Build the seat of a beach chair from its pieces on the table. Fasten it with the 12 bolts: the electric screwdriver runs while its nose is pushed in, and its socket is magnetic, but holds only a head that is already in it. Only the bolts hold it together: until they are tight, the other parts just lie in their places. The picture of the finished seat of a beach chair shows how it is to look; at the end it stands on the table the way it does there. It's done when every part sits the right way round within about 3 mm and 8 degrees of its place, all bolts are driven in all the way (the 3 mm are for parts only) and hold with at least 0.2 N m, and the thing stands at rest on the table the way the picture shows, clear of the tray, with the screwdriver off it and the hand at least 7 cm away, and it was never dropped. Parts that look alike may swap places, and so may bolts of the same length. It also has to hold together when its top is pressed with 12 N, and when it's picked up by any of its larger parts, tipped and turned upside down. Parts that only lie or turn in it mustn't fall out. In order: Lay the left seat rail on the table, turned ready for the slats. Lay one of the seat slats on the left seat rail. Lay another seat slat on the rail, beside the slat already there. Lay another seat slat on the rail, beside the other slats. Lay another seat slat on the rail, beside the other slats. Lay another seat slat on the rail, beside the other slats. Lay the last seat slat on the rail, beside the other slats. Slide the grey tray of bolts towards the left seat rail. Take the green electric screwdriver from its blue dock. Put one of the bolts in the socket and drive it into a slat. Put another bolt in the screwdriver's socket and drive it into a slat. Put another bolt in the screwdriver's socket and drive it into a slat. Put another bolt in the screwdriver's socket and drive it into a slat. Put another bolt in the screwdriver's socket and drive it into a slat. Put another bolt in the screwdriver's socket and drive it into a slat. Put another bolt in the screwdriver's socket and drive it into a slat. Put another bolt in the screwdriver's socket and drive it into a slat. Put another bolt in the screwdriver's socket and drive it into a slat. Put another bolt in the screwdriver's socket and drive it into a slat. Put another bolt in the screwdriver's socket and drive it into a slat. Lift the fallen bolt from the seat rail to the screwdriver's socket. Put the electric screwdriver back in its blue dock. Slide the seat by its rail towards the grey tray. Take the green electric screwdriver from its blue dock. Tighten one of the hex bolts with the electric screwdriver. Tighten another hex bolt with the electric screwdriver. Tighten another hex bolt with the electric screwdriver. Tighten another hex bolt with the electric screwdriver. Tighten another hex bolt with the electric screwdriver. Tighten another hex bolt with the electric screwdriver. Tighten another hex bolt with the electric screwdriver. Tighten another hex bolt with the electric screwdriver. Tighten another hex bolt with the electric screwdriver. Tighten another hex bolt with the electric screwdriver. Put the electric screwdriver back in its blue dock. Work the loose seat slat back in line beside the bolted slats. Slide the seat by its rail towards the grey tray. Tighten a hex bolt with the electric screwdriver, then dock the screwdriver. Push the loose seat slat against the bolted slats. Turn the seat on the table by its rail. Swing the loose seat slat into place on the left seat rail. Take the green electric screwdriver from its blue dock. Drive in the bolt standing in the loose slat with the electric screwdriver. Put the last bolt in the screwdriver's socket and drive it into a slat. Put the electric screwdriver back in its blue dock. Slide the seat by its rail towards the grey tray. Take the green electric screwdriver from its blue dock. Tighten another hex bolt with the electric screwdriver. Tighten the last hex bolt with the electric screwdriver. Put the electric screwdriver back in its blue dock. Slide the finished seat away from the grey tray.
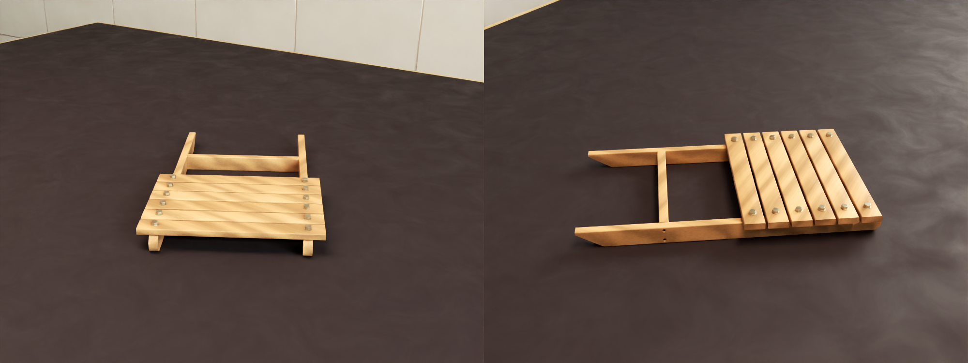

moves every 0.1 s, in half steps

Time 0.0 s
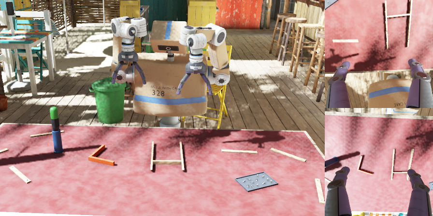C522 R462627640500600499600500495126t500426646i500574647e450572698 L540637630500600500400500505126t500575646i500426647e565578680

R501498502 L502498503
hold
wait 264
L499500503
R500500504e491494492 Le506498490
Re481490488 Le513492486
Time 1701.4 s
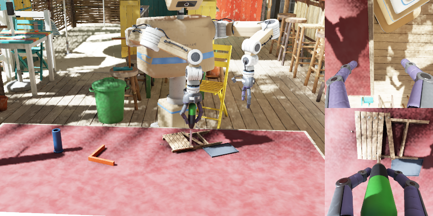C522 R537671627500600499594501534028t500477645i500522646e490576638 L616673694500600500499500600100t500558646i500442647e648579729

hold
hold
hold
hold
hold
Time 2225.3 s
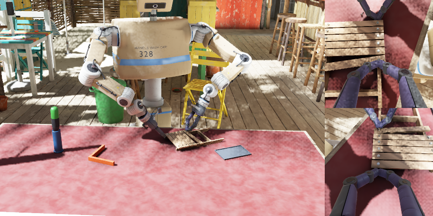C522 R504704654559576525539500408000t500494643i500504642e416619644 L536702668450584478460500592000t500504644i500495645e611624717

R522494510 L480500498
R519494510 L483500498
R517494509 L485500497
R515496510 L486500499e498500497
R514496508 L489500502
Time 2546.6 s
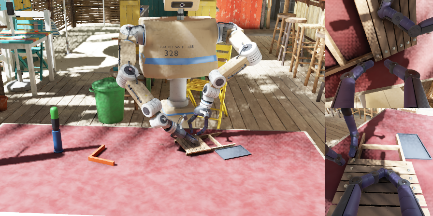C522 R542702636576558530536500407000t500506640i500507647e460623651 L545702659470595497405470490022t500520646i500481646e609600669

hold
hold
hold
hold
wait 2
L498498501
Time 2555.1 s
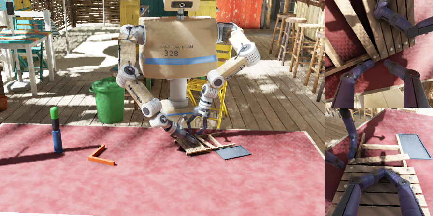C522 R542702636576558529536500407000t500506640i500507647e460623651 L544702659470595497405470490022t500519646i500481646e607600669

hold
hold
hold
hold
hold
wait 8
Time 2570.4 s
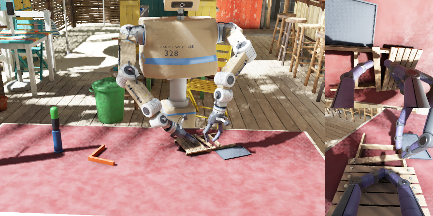C522 R542702636576558530536500407000t500506640i500507647e459623651 L562697628481598499416483449022t500519646i500481646e601597667

hold
hold
hold
hold
hold
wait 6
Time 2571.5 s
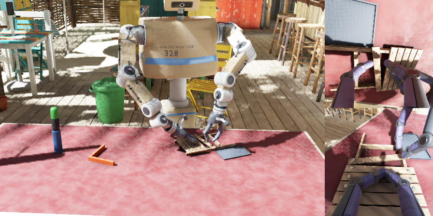C522 R542702636576558529536500407000t500506640i500507647e459623651 L562697628481598499416483449022t500519646i500481646e601597667

hold
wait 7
Rt500513492i500463474
R500494504t500514491i500463473
R500488507t500513492i500463474
R498486508t500505497i500473483
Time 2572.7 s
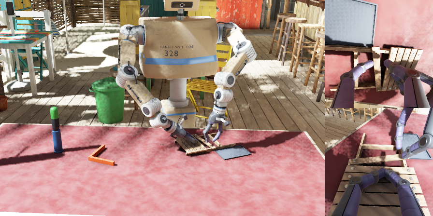C522 R542701636576558529536500407000t500506640i500507647e458623651 L562697628481598499416483449022t500519646i500481646e601597667

R496488509t500491504i500492495
Rt500478506i500510500
Rt500478506i500511500
Rt500481505
hold
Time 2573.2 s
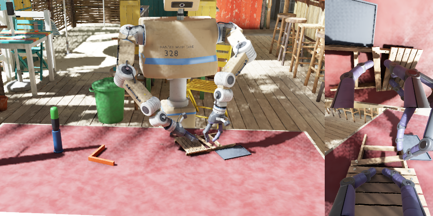C522 R542700637576558529536500407015t500484646i500516647e457623650 L562697628481598499416483449022t500519646i500481646e602597667

hold
hold
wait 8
R504498502
R505500501
R505502501
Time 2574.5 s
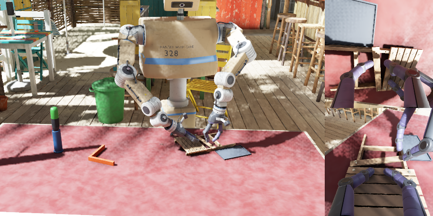C522 R543701637576558530536500407020t500482646i500518647e458623650 L561697628481598499416483449022t500519646i500481646e602597667

R501504502
R499504503
R499504503
R499502503
hold
Ri500501500
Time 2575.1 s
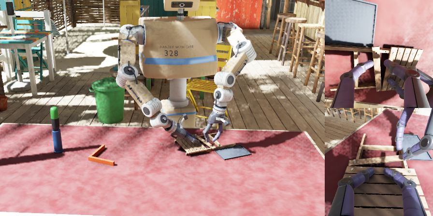C522 R543701637576558530536500407019t500482646i500517647e459624651 L561697628481598499416483449022t500519646i500481646e601597667

hold
hold
hold
hold
Rt500499501
L500502504
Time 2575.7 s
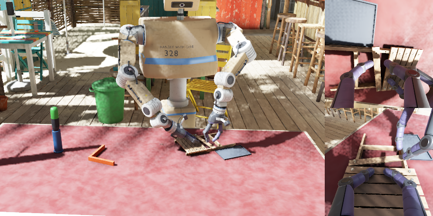C522 R543702637576558530536500407019t500482646i500518646e459624651 L561697628481598499416483449022t500519646i500481646e601597667

Ri500501501 L502506503
L502510503
L502510503
Ri500502500 L502508503
L502508503
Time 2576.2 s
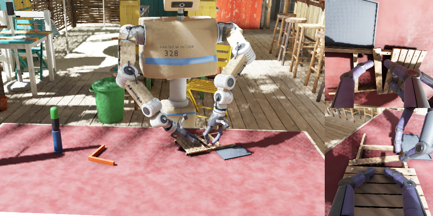C522 R543702636576558530536500407020t500482646i500518646e459624651 L562700628481598499416483449022t500519646i500481646e601599668

L502508503
L500508504
Rt500499500 L499508503
Ri500501501 L499510503
L501510502
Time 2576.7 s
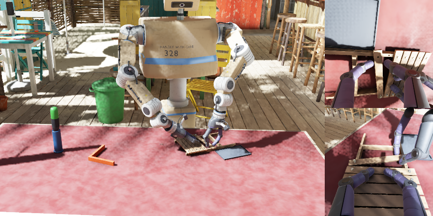C522 R543702636576558530536500407020t500481646i500518646e459624651 L562703628481598499416483449022t500519646i500481646e600601668

L502508503
hold
hold
hold
hold
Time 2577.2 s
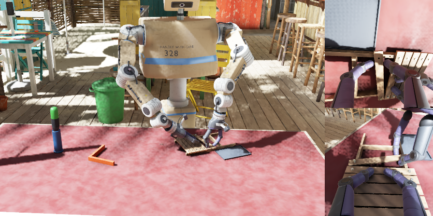C522 R543702636576558529536500407021t500481646i500518647e459624651 L562704628481598499416483449022t500519646i500481646e599602668

hold
hold
Rt500501500
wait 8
Rt500500499
hold
Ri500500501
Ri500500501
Rt500500501i500501500
hold
Ri500501500
hold
Rt500499500
hold
Rt500498501
Ri500499500
hold
hold
hold
hold
Rt500498500
hold
hold
hold
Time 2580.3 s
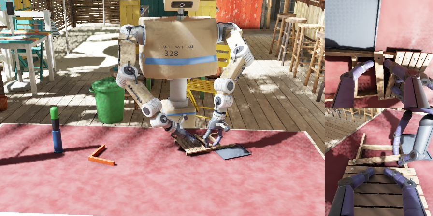C522 R543702636576558529536500407020t500481646i500518647e459624651 L562704628481598499416483449022t500519646i500481646e599602668

hold
Ri500501500
Rt500499501
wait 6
L499498503501500497500
R500502504t500499500 L499498503503500494500
R500504504 L499500503503500489500
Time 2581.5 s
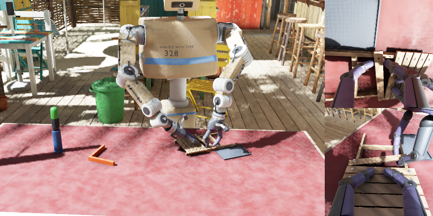C522 R543702636576558530536500407021t500481646i500518646e459624651 L562704628483599500415485449022t500519646i500481646e597602668

L499498503505500488500t500498500i500502500
R498506504i500500501 Lt500497499i500505499
L499496503501500497500t500490497i500515495
R499508503 L502498503499500498500t500483493i500524489
Rt500501500 Lt500487495i500518492
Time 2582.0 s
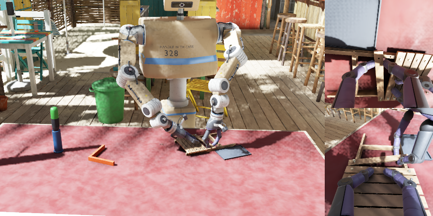C522 R543702636576557530536500407021t500480646i500517646e460624651 L562705628489599502415491449013t500515645i500486645e591603668

Lt500491497i500513496
hold
Lt500483493i500524489
Rt500502500i500502501 Lt500476487i500535479
Lt500476487
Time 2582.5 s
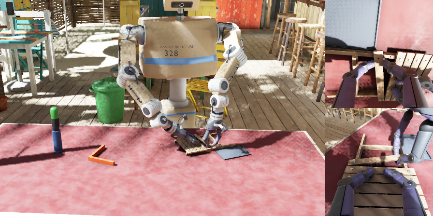C522 R543702636576557530536500407020t500480646i500517646e460624651 L562705628489599502415491449012t500514645i500486645e591603668

Lt500475487i500536478
Rt500502500
hold
Ri500502501
Rt500503500
hold
hold
Ri500502501
Rt500502499
hold
hold
hold
Rt500503499
hold
hold
hold
hold
hold
Ri500503502
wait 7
Rt500504500i500504502
hold
hold
Rt500503499
R500508504i500504501
hold
hold
Rt500502499
hold
hold
hold
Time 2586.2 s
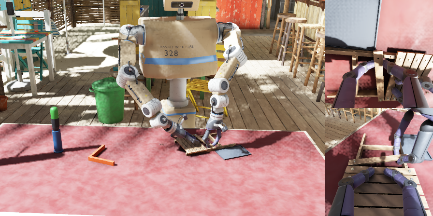C522 R543702636576557530536500407020t500482645i500518646e460624651 L562705628489599502415491449012t500514645i500486645e591603668

Rt500501499
hold
hold
Rt500501500
Rt500501500i500501501
Rt500503500i500495499
Rt500506498i500490497 Lt500476488
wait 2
Rt500503500i500498500
Rt500501501i500501501
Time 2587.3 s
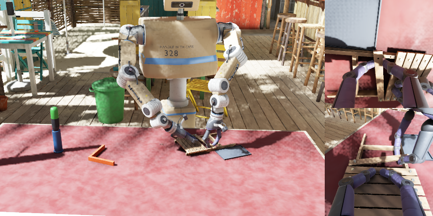C522 R543702637576557530537500407008t500485644i500510644e460624651 L562705629489599502415491449012t500514645i500486645e591603668

Rt500500501i500504501
Rt500499501i500504502
Rt500498501i500505502
hold
Ri500505502
Rt500498501
hold
Ri500506502
Rt500498501
hold
hold
hold
hold
hold
hold
hold
hold
hold
hold
hold
hold
hold
hold
hold
hold
hold
hold
hold
Li500537477
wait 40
L501494502499500498500
L501492502
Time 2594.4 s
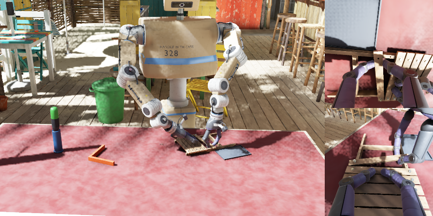C522 R543702637576557530537500407011t500484645i500512645e460624651 L562704628490599502415492449012t500514645i500486645e591603668

L499490503497502499500
L502490503497502499500
L502492503496500498500
L502492503496500498500
L499492503
